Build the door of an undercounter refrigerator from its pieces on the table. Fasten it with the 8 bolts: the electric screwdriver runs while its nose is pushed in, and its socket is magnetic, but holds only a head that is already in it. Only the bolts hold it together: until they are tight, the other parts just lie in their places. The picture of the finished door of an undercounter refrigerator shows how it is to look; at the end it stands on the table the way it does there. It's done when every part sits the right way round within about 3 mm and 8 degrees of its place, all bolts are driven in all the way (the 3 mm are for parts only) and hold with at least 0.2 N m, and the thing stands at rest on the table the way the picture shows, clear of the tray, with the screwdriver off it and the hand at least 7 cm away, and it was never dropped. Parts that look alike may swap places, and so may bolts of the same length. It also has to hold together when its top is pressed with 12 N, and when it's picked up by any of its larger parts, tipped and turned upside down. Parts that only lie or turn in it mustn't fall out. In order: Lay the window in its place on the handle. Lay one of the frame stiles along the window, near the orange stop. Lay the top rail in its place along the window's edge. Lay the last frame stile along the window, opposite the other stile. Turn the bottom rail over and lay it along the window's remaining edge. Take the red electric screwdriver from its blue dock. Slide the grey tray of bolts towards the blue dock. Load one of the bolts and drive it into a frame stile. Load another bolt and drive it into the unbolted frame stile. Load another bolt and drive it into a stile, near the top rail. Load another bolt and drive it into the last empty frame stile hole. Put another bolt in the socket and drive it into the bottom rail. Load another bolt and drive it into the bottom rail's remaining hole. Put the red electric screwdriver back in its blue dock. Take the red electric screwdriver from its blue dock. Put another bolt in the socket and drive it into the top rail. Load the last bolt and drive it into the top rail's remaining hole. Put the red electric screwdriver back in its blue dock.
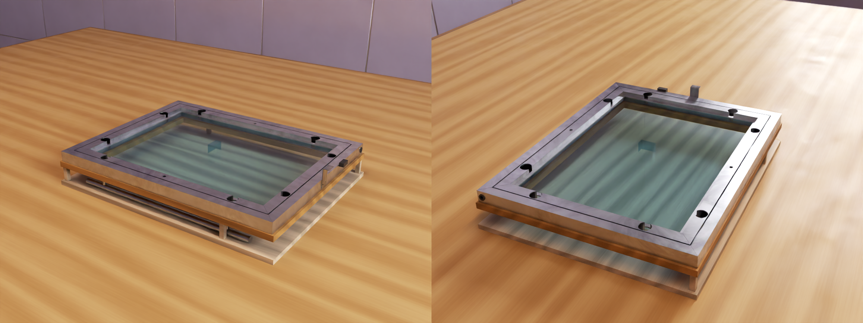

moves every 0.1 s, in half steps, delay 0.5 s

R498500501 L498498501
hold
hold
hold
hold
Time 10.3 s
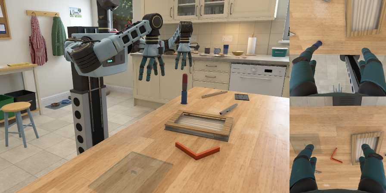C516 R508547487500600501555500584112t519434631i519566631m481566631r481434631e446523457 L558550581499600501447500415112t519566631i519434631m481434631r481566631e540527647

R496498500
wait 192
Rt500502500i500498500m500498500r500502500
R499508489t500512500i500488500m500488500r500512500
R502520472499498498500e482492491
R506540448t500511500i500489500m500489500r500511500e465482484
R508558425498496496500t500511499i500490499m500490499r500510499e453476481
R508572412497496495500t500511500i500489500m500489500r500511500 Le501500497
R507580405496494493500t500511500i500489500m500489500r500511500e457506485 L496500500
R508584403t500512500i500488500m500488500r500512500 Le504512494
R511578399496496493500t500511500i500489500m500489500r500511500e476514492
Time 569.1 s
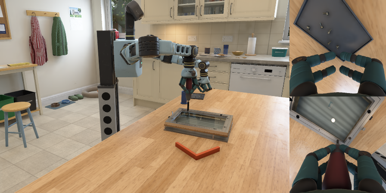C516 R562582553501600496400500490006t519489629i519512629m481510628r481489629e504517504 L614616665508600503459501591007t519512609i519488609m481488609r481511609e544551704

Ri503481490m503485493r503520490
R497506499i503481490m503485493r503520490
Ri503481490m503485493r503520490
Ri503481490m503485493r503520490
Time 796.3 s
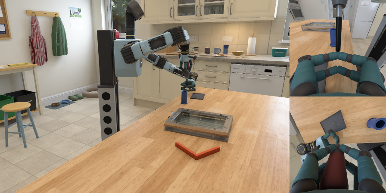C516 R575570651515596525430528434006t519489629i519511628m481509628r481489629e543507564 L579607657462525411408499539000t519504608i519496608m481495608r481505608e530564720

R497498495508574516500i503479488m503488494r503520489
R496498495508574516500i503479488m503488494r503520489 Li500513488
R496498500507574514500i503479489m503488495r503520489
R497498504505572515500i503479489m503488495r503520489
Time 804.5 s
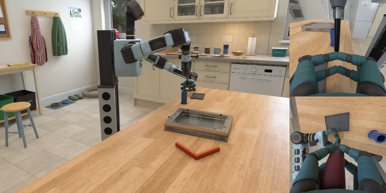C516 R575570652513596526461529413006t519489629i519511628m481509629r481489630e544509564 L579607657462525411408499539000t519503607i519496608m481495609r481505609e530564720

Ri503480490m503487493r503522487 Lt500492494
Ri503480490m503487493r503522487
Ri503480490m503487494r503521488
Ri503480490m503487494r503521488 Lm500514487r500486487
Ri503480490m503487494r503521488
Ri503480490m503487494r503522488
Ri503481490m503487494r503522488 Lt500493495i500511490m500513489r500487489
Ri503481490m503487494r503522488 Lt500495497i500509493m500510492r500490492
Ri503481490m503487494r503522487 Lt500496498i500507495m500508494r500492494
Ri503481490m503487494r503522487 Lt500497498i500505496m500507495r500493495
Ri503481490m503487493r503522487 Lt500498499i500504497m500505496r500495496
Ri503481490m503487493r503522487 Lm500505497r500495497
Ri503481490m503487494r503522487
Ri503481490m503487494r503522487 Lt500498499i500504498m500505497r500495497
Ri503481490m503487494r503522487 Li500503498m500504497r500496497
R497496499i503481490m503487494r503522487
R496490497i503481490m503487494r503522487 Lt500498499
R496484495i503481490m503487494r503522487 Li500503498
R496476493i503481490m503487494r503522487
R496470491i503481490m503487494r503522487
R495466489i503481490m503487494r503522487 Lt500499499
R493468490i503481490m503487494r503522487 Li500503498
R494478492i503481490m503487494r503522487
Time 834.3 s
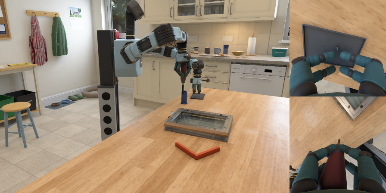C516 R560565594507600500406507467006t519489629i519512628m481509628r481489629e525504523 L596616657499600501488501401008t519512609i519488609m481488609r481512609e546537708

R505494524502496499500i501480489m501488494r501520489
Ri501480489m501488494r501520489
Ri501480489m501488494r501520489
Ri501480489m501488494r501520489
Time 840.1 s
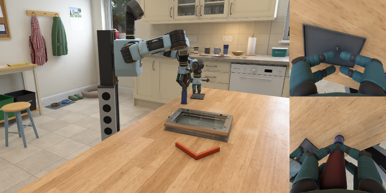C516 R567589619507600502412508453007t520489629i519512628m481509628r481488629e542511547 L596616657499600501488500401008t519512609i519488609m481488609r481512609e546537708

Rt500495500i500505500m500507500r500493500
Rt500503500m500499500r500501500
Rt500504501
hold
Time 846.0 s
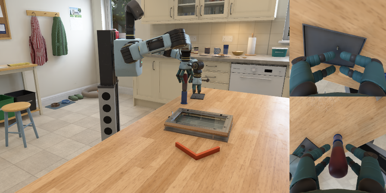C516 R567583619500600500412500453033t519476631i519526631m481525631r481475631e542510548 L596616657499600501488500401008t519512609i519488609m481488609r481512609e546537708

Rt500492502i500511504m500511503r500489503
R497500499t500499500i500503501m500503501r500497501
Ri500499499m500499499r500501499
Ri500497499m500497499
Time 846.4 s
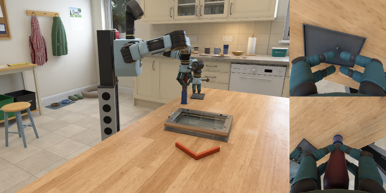C516 R567588619501600499412500453013t519484628i519514627m481513628r481486628e543512549 L596616657499600501488500401008t519512609i519488609m481488609r481512609e546537708

Rt500506499i500494499m500494499r500507499
Rt500506500i500495500m500495500r500505500
Ri500495500r500505500
Rt500503500i500496500m500496500r500504500
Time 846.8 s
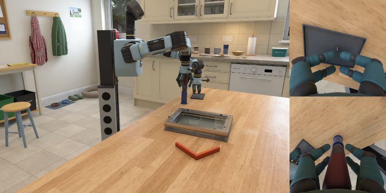C516 R567589619501600499412500453034t519475632i519526632m481526632r481474632e543513549 L596616657498600501488500401008t519512609i519488609m481488609r481512609e546537708

Rt500504498i500493498m500494498r500507498
Rt500510496i500485495m500485495r500515495
Rt500512495i500483493m500483493r500517493
Rt500515494i500477489m500478490r500522489
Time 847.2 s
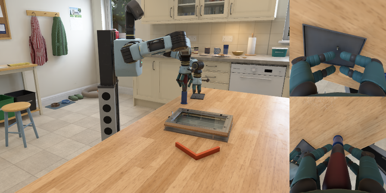C516 R567589619501600499412500453023t519481631i519520631m481521631r481480631e543513549 L596616657498600501488500401008t519512609i519488609m481488609r481512609e546537708

hold
Rt499512495
Ri500480490
Rm500481491r500520490
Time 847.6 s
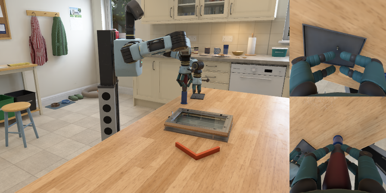C516 R567589619501600499412500453012t519486629i519514630m481514629r481486630e543513549 L596616657499600501488500401008t519512609i519488609m481488609r481512609e546537708

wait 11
R497492499
R497480499
R497462499e493480499
R497444499
R499422498
R500404500t499511496
R499394498501500502500
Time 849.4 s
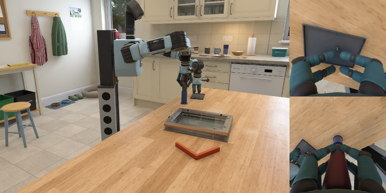C516 R567589619501600499412500453008t519488629i519513629m481513629r481487629e543513549 L596616657498600501488500401008t519512609i519488609m481488609r481512609e546537708

R499392498
R498406496
R497426499
R498454501
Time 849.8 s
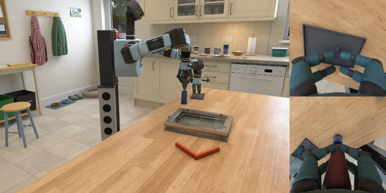C516 R567581619501600499412500453008t519488629i519513629m481513629r481487629e541509548 L596616657498600501488500401008t519512609i519488609m481488609r481512609e545537709

R498476501
hold
hold
hold
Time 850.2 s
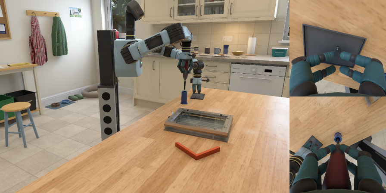C516 R568564619500600500412500453008t519488629i519512629m481512629r481487629e539503547 L596616657498600501488500401008t519512609i519488609m481488609r481512609e545537709

hold
hold
hold
hold
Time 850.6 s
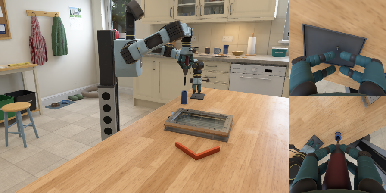C516 R568559619500600500412500453008t519488629i519512629m481512629r481487629e538501548 L596616657498600501488500401008t519512609i519488609m481488609r481512609e546537709

hold
hold
R497496499
hold
hold
Rt499511495
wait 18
Rr501520490
Rr501520490
Rr501520490
Rr501520490
Rr501520490
Rr501520490
Rr501520490
Rm501481490r501520490
Rm501481490r501520490
Rm501481490r501520490
Rr501520490
Rr501520490
Rm501481490r501520490
Rm501481490r501520490
Rm501481490r501520490
Rm501481490r501520490
Rm501481490r501520490
Rm501481490r501520490
Ri501480489m501481490r501520490
Ri501480489m501481490r501520490
Ri501480489m501481490r501520490
Rm501481490r501520490
Rm501481490r501520490
Rm501481490r501520490
Rm501481490r501520490
Rm501481490r501520490
R497494499m501481490r501520490 L497506499
R497490499m501481490r501520490 L497516499
R499486494502494499500m501481490r501520490 L497526499500498500500
R500486482503486496500m501481490r501520490 L498526501
R502486468505478493500m501481490r501520490 L498524501
R505488455509470491500m501481490r501520490 L497520499
R508488447511464490500i501480489m501481490r501520490 L496514497
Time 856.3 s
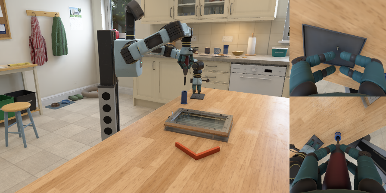C516 R568558619500600499412500453008t519488629i519512629m481512629r481487629e538501548 L596617657498600501488500401008t519512609i519488609m481488609r481512609e545537709

R509490442511462490500i501480489m501481490r501520490e474514433
R511490441512460488500i501480489m501481490r501520490
R510490439512460488500i501480489m501481490r501520490
R511490441510460488500i501480489m501481490r501520490
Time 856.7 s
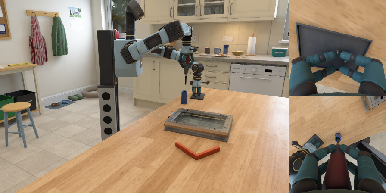C516 R568556616502600502416503446008t519488629i519512629m481512629r481487629e537501545 L596621658498600501489500401008t519512609i519488609m481488609r481512609e546540707

R511490441511462490500i501480489m501481490r501520490
R511490446511464490500i501480489m501481490r501520490
R509490451509466491500i501480489m501481490r501520490
R506492462507472492500i501480489m501481490r501520490
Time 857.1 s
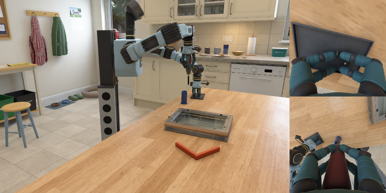C516 R570555606508599510431513429008t519488629i519512629m481512629r481487629e532503533 L596623657498600501489500401008t519512609i519488609m481488609r481512609e546541707

R504494476505482496500i501480489m501481490r501520490
R501494488i501480489m501481490r501520490
Ri501480489m501481490r501520490
Ri501480490m501481490r501520490
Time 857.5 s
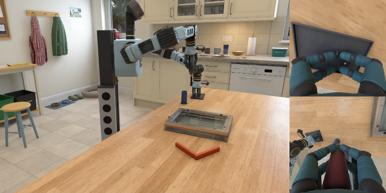C516 R572554596511598519450522416008t519488629i519512629m481512629r481487629e527508522 L596623657499600501489500401008t519512609i519488609m481488609r481512609e546541707

R497496499499500498500i501480490m501481490r501520490
Ri501480489m501481490r501520490
Ri501480489m501481490r501520490
Ri501480489m501481490r501520490
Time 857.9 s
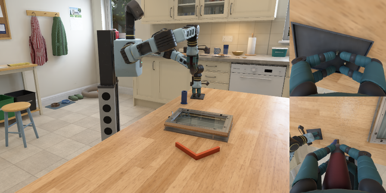C516 R573553592511597523460525412008t519488629i519512629m481512629r481488629e523511518 L596623657498600501489500401008t519512609i519488609m481488609r481512609e546541707

Ri501480490m501481490r501520490 Li500500501
Ri501480490m501481490r501520490
Ri501480490m501481490r501520490
Ri501480489m501481490r501520490 Lt500501501
Ri501480489m501481490r501520490
Ri501480490m501481490r501520490 Lt500501500
Ri501480490m501481490r501520490
Ri501480490m501481490r501520490
Ri501480489m501481490r501520490
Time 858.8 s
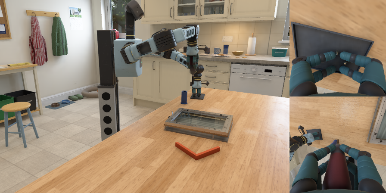C516 R573553592512597523460525412008t519488629i519512629m481512629r481488629e523511517 L596623657499600501489501401008t519513609i519488609m481488609r481512609e546541707

Ri501480489m501481490r501520490
Ri501480490m501481490r501520490
Ri501480490m501481490r501520490
Ri501480490m501481490r501520490 L498502501
Ri501480490m501481490r501520490
Ri501480490m501481490r501520490
R498498501i501480490m501481490r501520490
Ri501480490m501481490r501520490 Lt500500501
Ri501480490m501481490r501520490
Ri501480490m501481490r501520490 Lt500499501
Ri501480490m501481490r501520490 Li500499501
Ri501480490m501481490r501520490
Ri501480490m501481490r501520490
Ri501480490m501481490r501520490
Ri501480490m501481490r501520490
Ri501480490m501481490r501520490
Ri501480490m501481490r501520490 Lt500501501
Ri501480490m501481490r501520490 Lt500501500
Ri501480490m501481490r501520490
Ri501480490m501481490r501520490
Ri501480490m501481490r501520490 Lt500501501
Ri501480490m501481490r501520490
Ri501480490m501481490r501520490 Li500498501
Ri501480490m501481490r501520490
Ri501480490m501481490r501520490
Ri501480490m501481490r501520490 Lt500499501i500501501m500502500r500498500
Ri501480490m501481490r501520490 Lt500495500i500504500m500505500r500495500
Ri501480490m501481490r501520490 Li500505500
Ri501480490m501481490r501520490 Lt500495500i500505500m500505500r500495500
Ri501480490m501481490r501520490 Lt500496500i500505500m500504500r500496500
Ri501480490m501481490r501520490 Lt500499499i500502499m500502499r500498499
Ri501480490m501481490r501520490 Lt500497498i500505497m500506496r500494496
Ri501480490m501481490r501520490 Li500503498m500505497r500495497
Ri501480490m501481490r501520490
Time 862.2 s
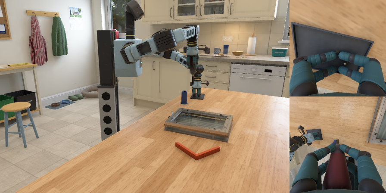C516 R573553592511597523460525412008t519488629i519512629m481512629r481488629e523511517 L596623657499600501488500401001t519508609i519491609m481492609r481508609e546541707

Ri501480490m501481490r501520490 Li500503498
Ri501480490m501481490r501520490 Lm500505497r500495497
Ri501480490m501481490r501520490 L496496502t500497498i500504497m500506496r500494496
Ri502480490m502481490r502520490 L496492502i500505496
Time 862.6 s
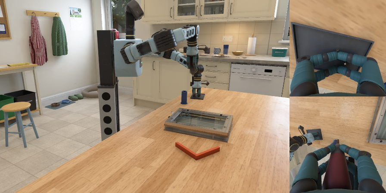C516 R573553592511597523460525412008t519488629i519512629m481512629r481488629e523511517 L596623657498600501489500401000t519505608i519495608m481494609r481506609e546541707

Ri502480490m502481490r502520490 L497488504i500506496m500507495r500493495
Ri502480490m502481490r502520490 L499486503t500496498m500508495r500492495
Ri502480490m502481490r502520490 L498486501t500496497i500507495m500508494r500492494
Ri502480490m502481490r502520490 Lt500495496m500509493r500491493
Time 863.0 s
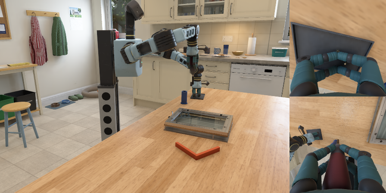C516 R573553592511597523460525412008t519488629i519512629m481512629r481488629e523511517 L596623657498600501488500401000t519505608i519495608m481494609r481506609e546541707

Ri502480490m502481490r502520490 Li500508493
Ri502480490m502481490r502520490
Ri502480490m502481490r502520490
Ri502480490m502481490r502520490
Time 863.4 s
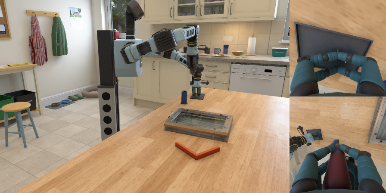C516 R573553592511597523460525412008t519488629i519512629m481512629r481488629e523511517 L596621658498600501489501401000t519505608i519495608m481494609r481505609e545540708

Ri502480490m502481490r502520490
Ri502480490m502481490r502520490
Ri502480490m502481490r502520490
Ri502480490m502481490r502520490
Ri502480490m502481490r502520490
Ri502480490m502481490r502520490
Ri502480490m502481490r502520490
Ri502480490m502481490r502520490
Ri502480490m502481490r502520490
Ri502480490m502481490r502520490
Ri502480490m502481490r502520490
Ri502480490m502481490r502520490
Ri502480490m502481490r502520490 L494498501500502500500
Ri502480490m502481490r502520490 L483498506500506500500
Ri502480490m502481490r502520490 L470498512499510498500
Ri502480490m502481490r502520490 L456498519499516498500
Ri502480490m502481490r502520490 L447498524500520500500
Ri502480490m502481490r502520490 L442498526500522500500e481488543
